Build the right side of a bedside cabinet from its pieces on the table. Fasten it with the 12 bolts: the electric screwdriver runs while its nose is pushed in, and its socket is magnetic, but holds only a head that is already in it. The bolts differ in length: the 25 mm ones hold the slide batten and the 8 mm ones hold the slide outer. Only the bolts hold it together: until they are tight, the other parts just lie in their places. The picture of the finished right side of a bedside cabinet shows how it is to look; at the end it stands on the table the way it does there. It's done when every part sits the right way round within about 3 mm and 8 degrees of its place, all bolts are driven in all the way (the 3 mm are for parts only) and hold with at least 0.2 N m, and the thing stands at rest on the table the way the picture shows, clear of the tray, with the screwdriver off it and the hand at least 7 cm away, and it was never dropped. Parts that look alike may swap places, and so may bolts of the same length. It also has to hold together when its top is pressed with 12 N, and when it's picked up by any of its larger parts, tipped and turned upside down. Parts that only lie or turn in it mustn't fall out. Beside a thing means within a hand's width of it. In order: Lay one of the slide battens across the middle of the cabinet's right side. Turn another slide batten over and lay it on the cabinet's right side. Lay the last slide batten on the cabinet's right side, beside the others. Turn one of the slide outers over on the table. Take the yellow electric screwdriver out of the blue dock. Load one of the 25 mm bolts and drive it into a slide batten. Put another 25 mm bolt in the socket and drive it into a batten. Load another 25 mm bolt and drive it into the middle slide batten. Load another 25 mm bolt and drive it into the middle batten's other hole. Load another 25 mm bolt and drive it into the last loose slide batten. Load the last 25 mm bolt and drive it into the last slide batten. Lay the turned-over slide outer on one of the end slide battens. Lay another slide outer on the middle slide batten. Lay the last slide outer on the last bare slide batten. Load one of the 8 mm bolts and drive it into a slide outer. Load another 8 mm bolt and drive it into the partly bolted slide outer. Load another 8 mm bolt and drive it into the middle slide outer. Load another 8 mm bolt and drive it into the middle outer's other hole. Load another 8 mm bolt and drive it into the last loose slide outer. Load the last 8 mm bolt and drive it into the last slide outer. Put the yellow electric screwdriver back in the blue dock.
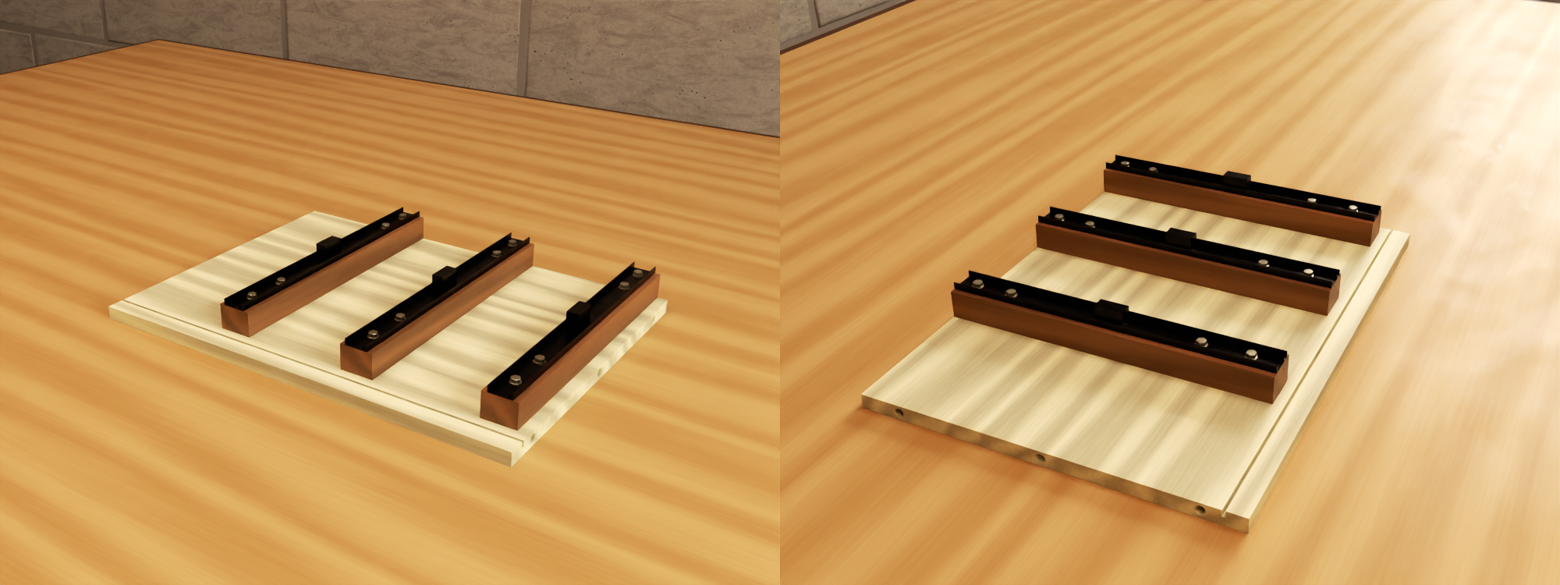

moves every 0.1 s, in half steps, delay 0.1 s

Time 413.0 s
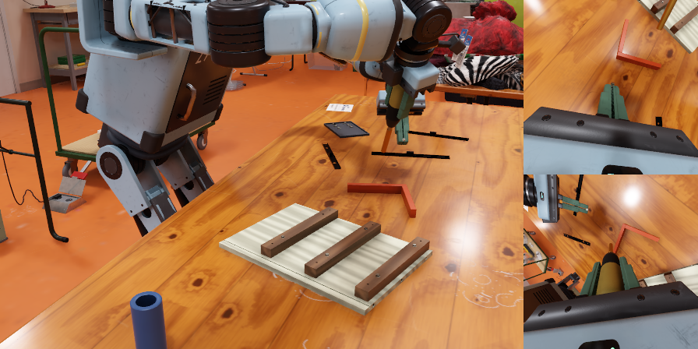C522 R565566498500584554545548424032e489524454 L581599543495576435400500507002e555555650

R558506554528490482500
R537518548516494489500
R519518535 L500500500
R506514520
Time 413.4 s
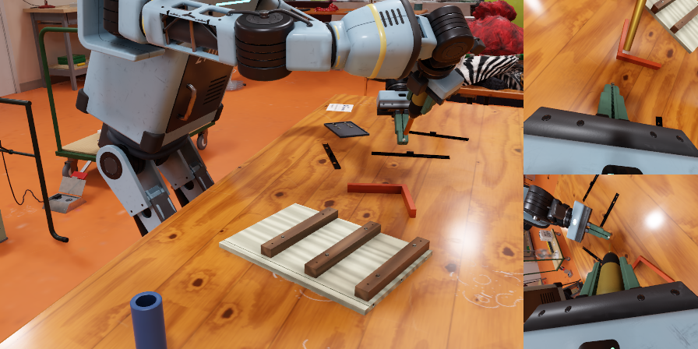C522 R578567511505571570559555440032e499530467 L581599543495576435400500507002e555555650

hold
R500502500502500501500
hold
hold
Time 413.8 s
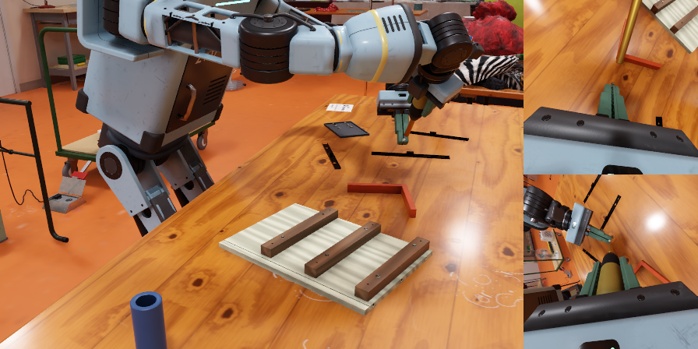C522 R579569512505571571558555441032e499531467 L581599543495576435400500507002e555555650

R499498502
hold
hold
hold
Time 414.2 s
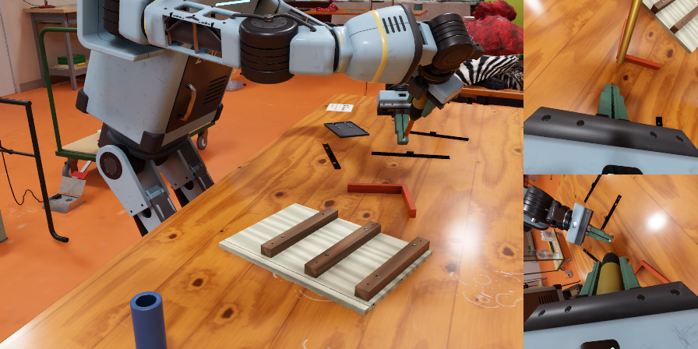C522 R579569512505571571558555441032e499531467 L581599543495576435400500507002e555555650

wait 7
R501502505
R502508515
R504514524
R505516526
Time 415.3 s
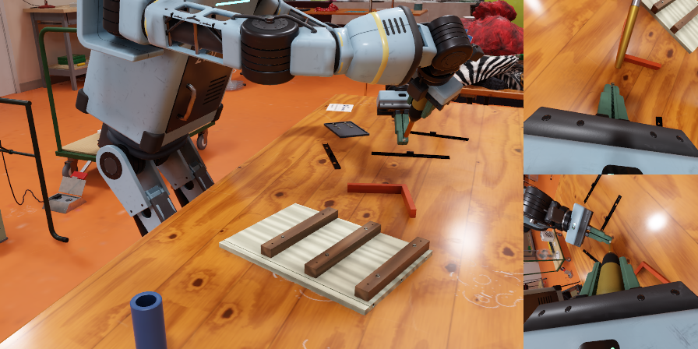C522 R579571515505571571558555441032e500532469 L581599543495576435400500507002e555555650

R504514521
R502510513501500498500
R500506507 L500498500
R501504505
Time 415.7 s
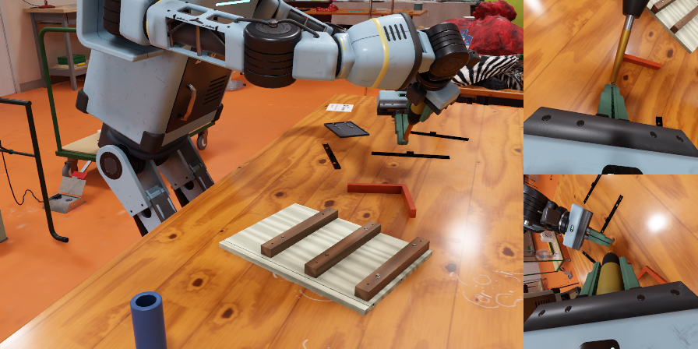C522 R580573518505570571559555441032e500533470 L581599543495576435400500507002e555555650

R500502507
R500498507
R500498504
R502500501
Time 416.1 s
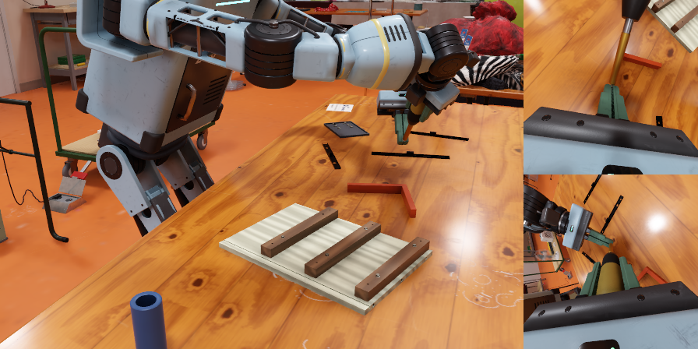C522 R580573519506570571559555441032e501533470 L581599543495576435400500507002e555555650

R503502499
R501504498
R497504498
R494504499
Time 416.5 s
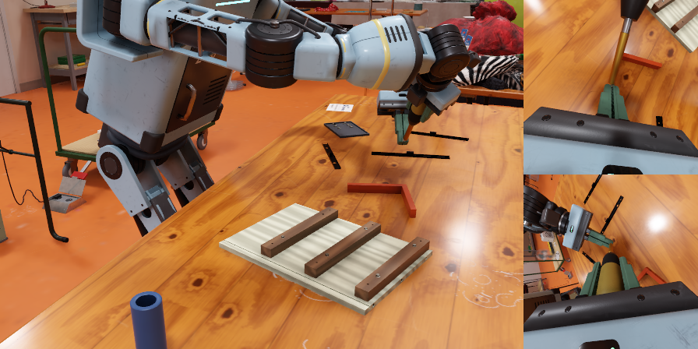C522 R580574519505570571559555441032e501533471 L581599543495576436400500507002e555555650

R495502501
R497500505
R499498506
R501498505
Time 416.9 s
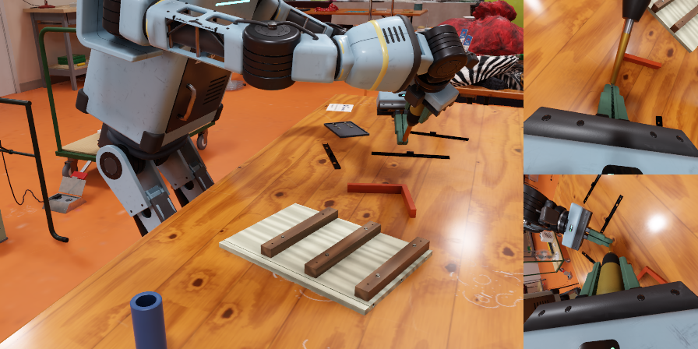C522 R580574519506570571559555441032e500534470 L581599543495576436400500507002e555555650

R501500505502506508500
R502502504502518520500
R502502504502528527500
R500500504502532532500
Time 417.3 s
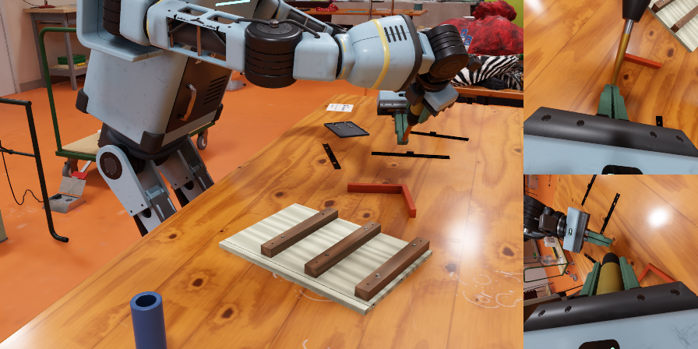C522 R580574519505571571548561436032e501533471 L581599543495576436400500507002e555555650

R500500504503536534500
R500500504503536537500
R501502505503536537500
R500500504502536536500e501488498
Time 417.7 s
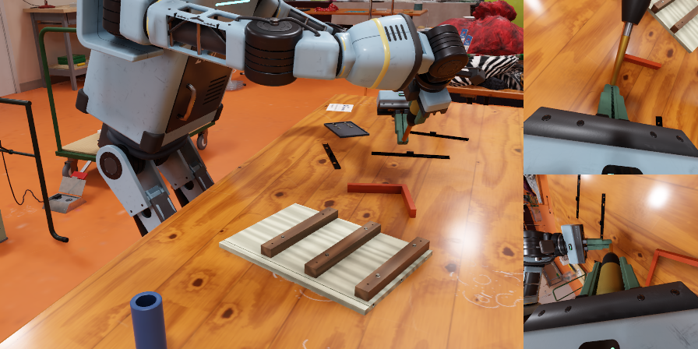C522 R580574519505571570513570429032e501533470 L581599543495576436400500507002e555555650

R500500504502536536500
R501500503503536534500
R501502503504536535500
R501500503503536534500
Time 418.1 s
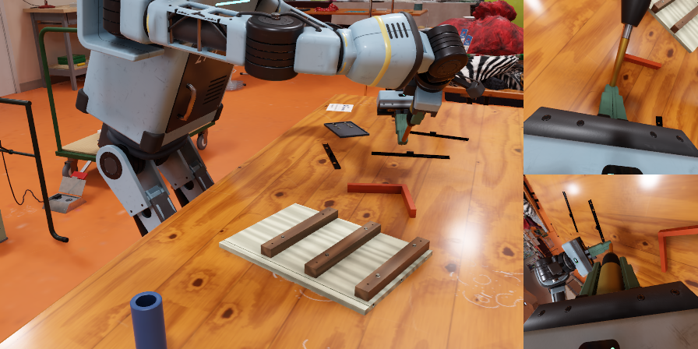C522 R580575520505571570475569432032e501531470 L581599543495576435400500507000e555555650

R501500503503536534500
R501500503503536534500
R500500504503530530500
R500500504501522522500
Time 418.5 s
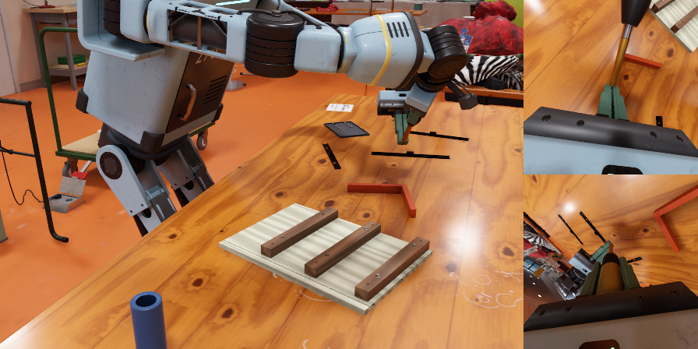C522 R580575520505571570441559444032e501530470 L581599543495576435400500507002e555555650

R500500504502512513500
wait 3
R501500503501500498500
hold
hold
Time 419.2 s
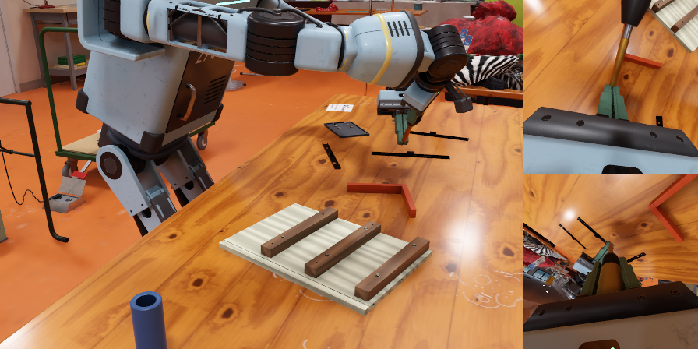C522 R580575520505571570433554449032e501529470 L581599543495576436400500507002e555555650

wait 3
L499500497500500500514
L499500497500500500512
hold
R498498503 L498498499
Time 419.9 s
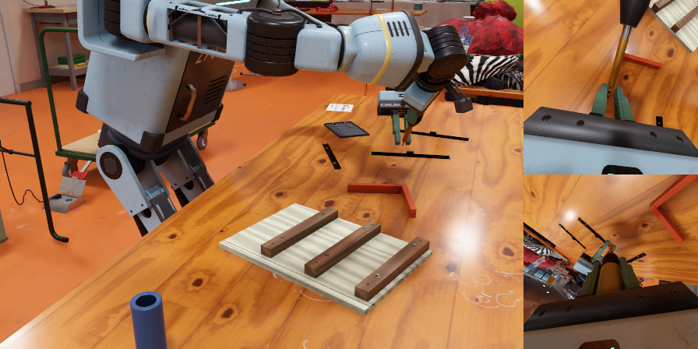C522 R580575520505572570433554449032e501529470 L581599543495576436400500507013e555555650

hold
hold
hold
hold
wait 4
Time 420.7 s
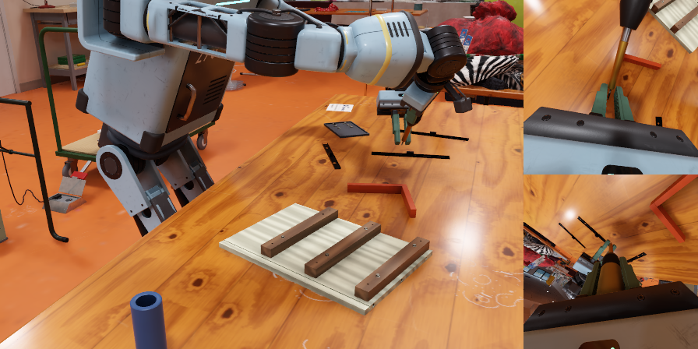C522 R580575520505571570433554449032e501529470 L581599543495576436400500507014e555555650

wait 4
R498492492 L501494510
R497482482 L503486523
R488478474497498498500 L500480539503500499500
R475482468490494497500 L497478555510500499500
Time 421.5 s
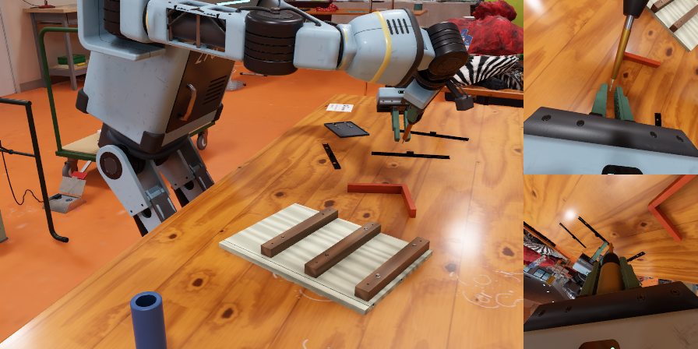C522 R580573518505571570433555449032e501529469 L581597546495576436400500507014e555554652

R455488459483486494500 L489478573520500498500
R435492449474480489500 L479480588529500499500
R423492442469478486500 L476478598535500500500
R416492438468476488500 L473476603538502499500
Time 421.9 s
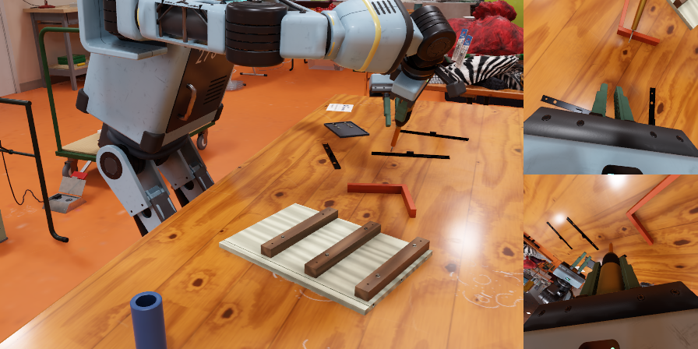C522 R566570507503583555445548431032e490522455 L578592566496588452400500507014e554545665

R414494437465472488500 L476476605539502498500
R415494435464470490500e438458451 L481476608539500498500
R416490438465470493500 L483474606537500497500
R416488438466470494500 L481476601536500498500
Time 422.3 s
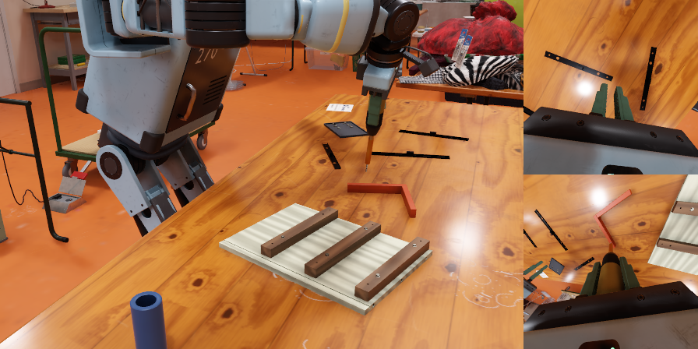C522 R548569493501595532466530411032e477514444 L573586589499598478400500507014e551536674

R414488437465470495500 L482480587533500499500
R415488435465470495500 L484484570526500499500
R426496441469474497500 L489490549519500500500
R440506452475480499500e453488481 L493494531512500500500
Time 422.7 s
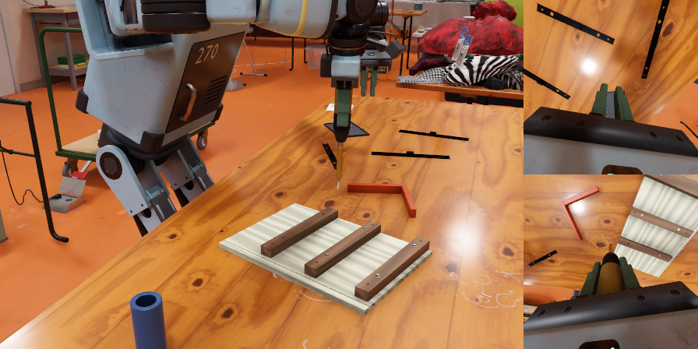C522 R532567481501600510484510402032e466510438 L570583603500600496400500507014e549532679

R465518469484486500500 L496498514e498490503
R485522486 L500498504
R498514496
L500506500502500501500
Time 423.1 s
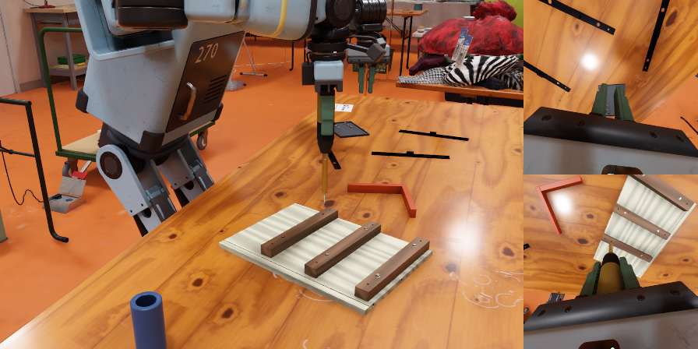C522 R525571475501600500493500400032e459508436 L570582606500600499400500507014e548530681

L498500499
hold
hold
hold
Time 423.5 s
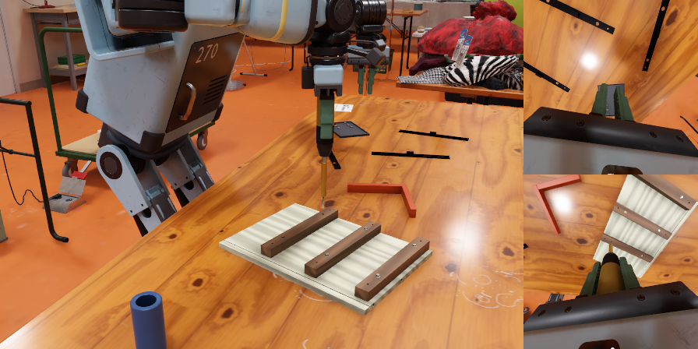C522 R525572475501600500492500400032e459509436 L570582606500600500400500507014e548531680

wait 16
R500502500
R501506498
R501510498
R500510500
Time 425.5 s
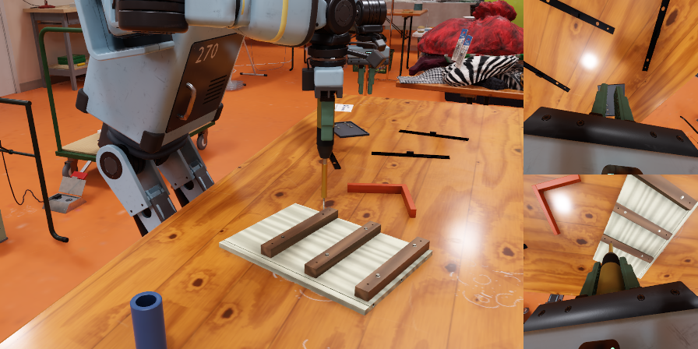C522 R525573475501600500492500400032e459509436 L570582606500600500400500507014e548531680

R498510499
R498510499
R498510499
R500508500
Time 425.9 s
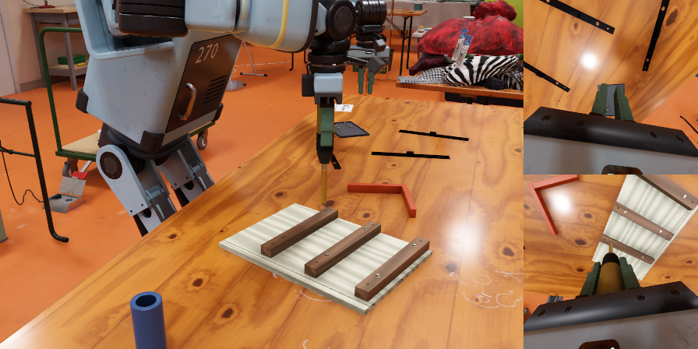C522 R525575475501600500493500400032e459510436 L569582606500600500400500507014e548531680

R502508501
R501508503
R499510502
R499510502
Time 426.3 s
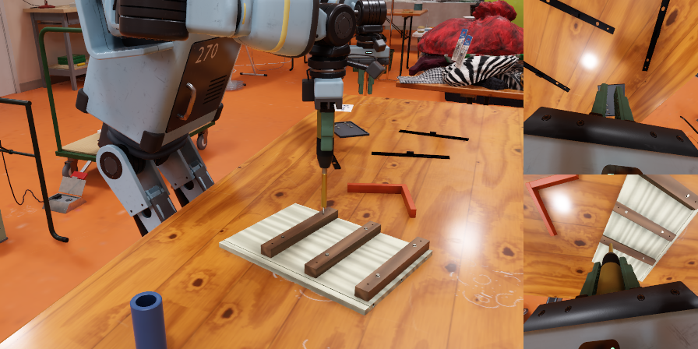C522 R525578475501600500492500400032e459511436 L570582606500600500400500507014e548531680

R500506500
hold
R500498500
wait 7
R498500499
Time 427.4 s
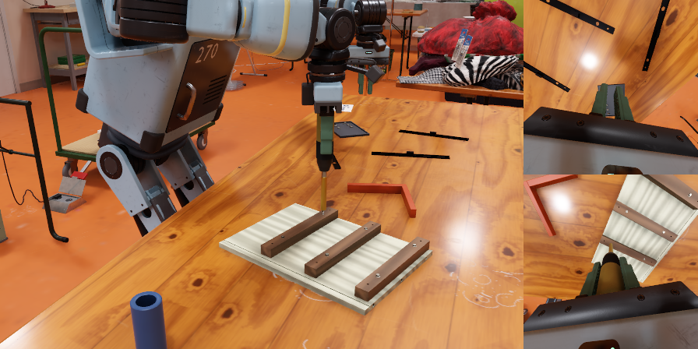C522 R525579475501600500493500400032e459512436 L570582606500600500400500507014e548531680

hold
R500498500
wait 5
R500502500
R500508500
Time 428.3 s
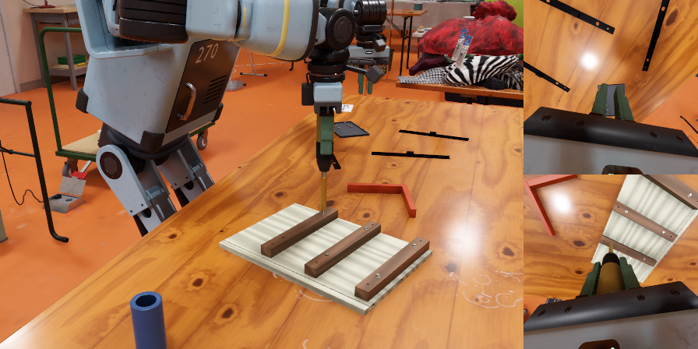C522 R525579475501600500493500400032e459512436 L570582606500600500400500507014e548531680

R500510500
R500512500
R498514499
R499516497
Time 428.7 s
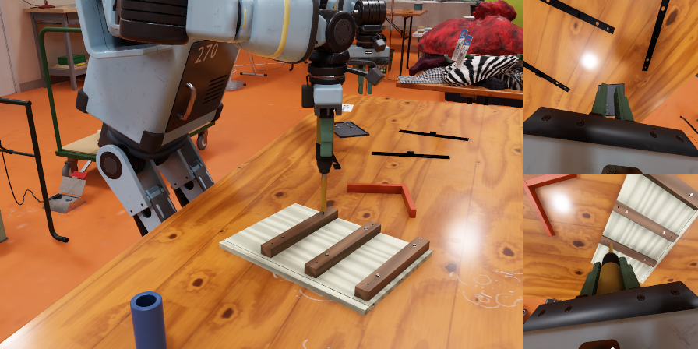C522 R525580475501600500493500400032e460513436 L569582606500600500400500507014e548531680

R498514499
R501514498
hold
R500516500 L503500499
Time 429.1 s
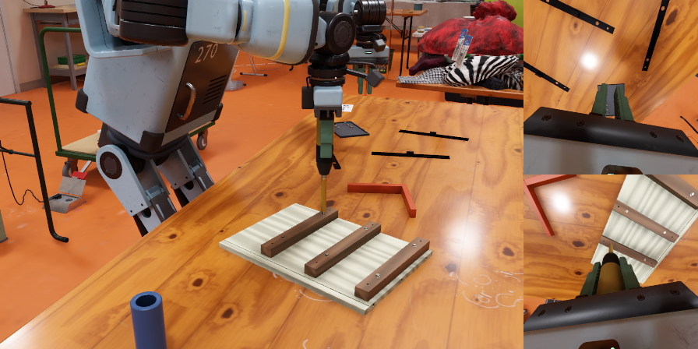C522 R525581475501600500493500400032e460513436 L569582606500600500400500507014e548531680

R500518500
hold
hold
hold
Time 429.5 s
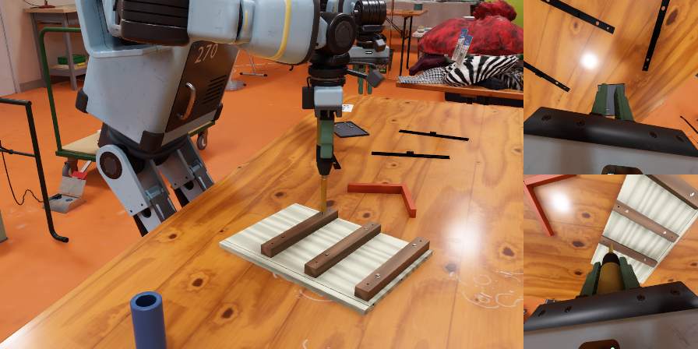C522 R525581475500600500493500400032e460513436 L569582606500600500400500507014e548531680

R499518497
hold
hold
hold
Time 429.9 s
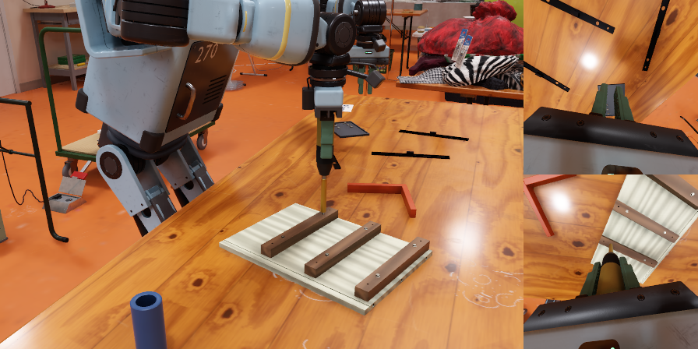C522 R525581475501600500493500400032e460513436 L569582606500600500400500507014e548531680

hold
R498518499
hold
hold
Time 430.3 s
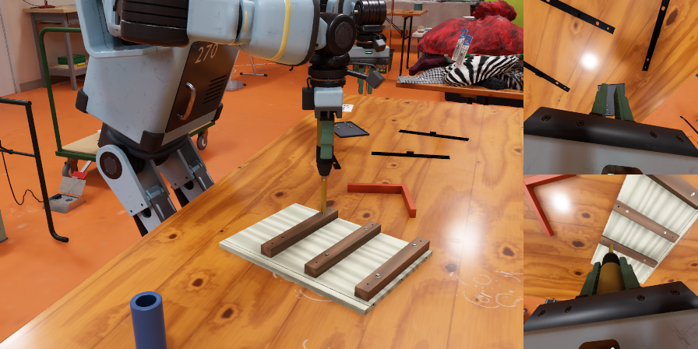C522 R525581475501600500493500400032e460513436 L569582606500600500400500507014e548531680

hold
R498518499
hold
hold
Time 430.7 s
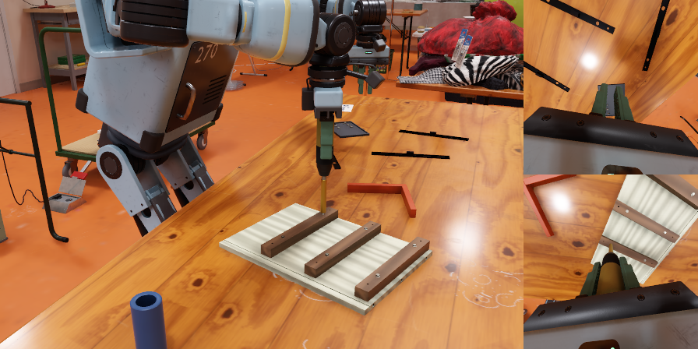C522 R525581475501600500493500400032e460513436 L570582606500600500400500507014e548531680

hold
R498518499
hold
hold
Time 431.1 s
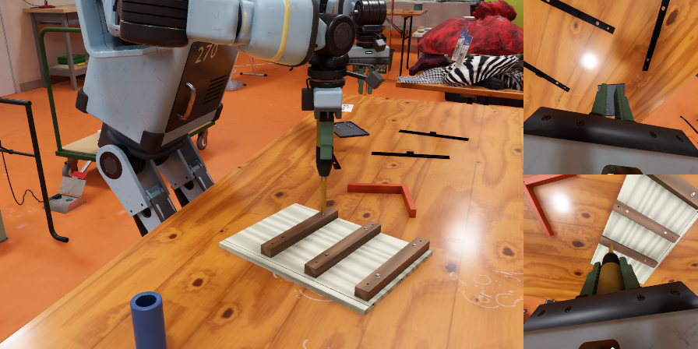C522 R525581475501600500493500400032e460513436 L570582606500600500400500507014e548531680

hold
R498518499
hold
hold
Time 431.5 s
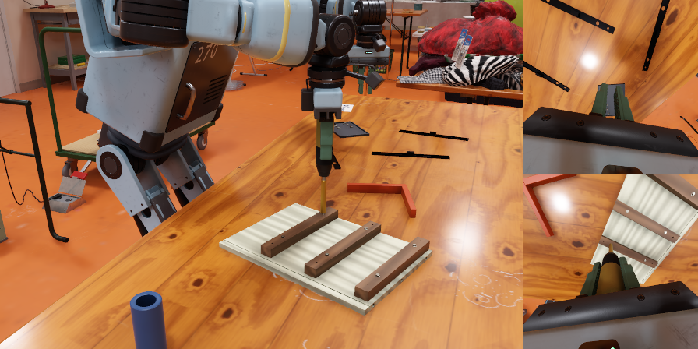C522 R525582475501600500493500400032e460513436 L570582606500600500400500507014e548531680

R499518497 L501500498
hold
hold
R500518500
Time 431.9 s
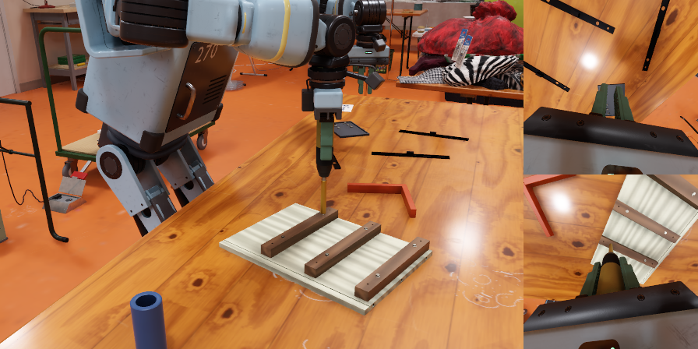C522 R525582475501600500493500400032e460513436 L569582606500600500400500507014e548531680

hold
R498518499
R498520499
hold
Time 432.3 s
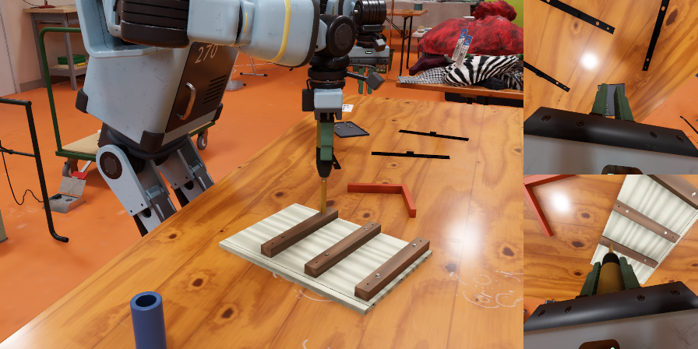C522 R525582475501600500493500400032e460513436 L569582606500600500400500507014e548531680

hold
hold
hold
hold
